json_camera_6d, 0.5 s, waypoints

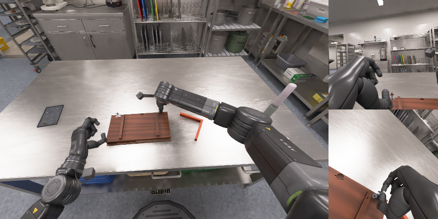R -19 -1 739, 0 71 71, -6 -70 71, 0, tips 18 37 106, 20 52 107, 7 45 64, -10 43 56, -22 42 51. L -247 74 535, 36 -28 89, 40 91 12, 19, tips 17 -23 106, 17 -71 108, 7 -43 75, -10 -40 66, -22 -39 60. Base. Camera 601, 0 -67 -74
{"right": {"position": [-0.019, -0.001, 0.739], "rotation": [-0.998, 0.042, -0.039, -0.057, -0.704, 0.708], "gripper": 0.000, "thumb": [0.018, 0.037, 0.106], "index": [0.020, 0.052, 0.107], "middle": [0.007, 0.045, 0.064], "ring": [-0.010, 0.043, 0.056], "little": [-0.022, 0.042, 0.051]}, "left": {"position": [-0.247, 0.074, 0.535], "rotation": [0.844, -0.314, -0.436, 0.400, 0.909, 0.120], "gripper": 0.019, "thumb": [0.017, -0.023, 0.106], "index": [0.017, -0.071, 0.108], "middle": [0.007, -0.043, 0.075], "ring": [-0.010, -0.040, 0.066], "little": [-0.022, -0.039, 0.060]}, "base": [0.000, 0.000, 0.000]}

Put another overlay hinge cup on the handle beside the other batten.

{"right": {"position": [-0.017, 0.002, 0.743], "rotation": [-0.990, 0.100, -0.096, -0.139, -0.698, 0.702], "gripper": 0.000, "thumb": [0.019, 0.041, 0.105], "index": [0.021, 0.048, 0.104], "middle": [0.007, 0.044, 0.063], "ring": [-0.010, 0.044, 0.055], "little": [-0.021, 0.042, 0.051]}, "left": {"position": [-0.246, 0.074, 0.535], "rotation": [0.845, -0.313, -0.434, 0.400, 0.909, 0.122], "gripper": 0.019, "thumb": [0.017, -0.022, 0.106], "index": [0.017, -0.071, 0.108], "middle": [0.007, -0.043, 0.075], "ring": [-0.010, -0.040, 0.066], "little": [-0.022, -0.039, 0.060]}, "base": [0.000, 0.000, 0.000]}
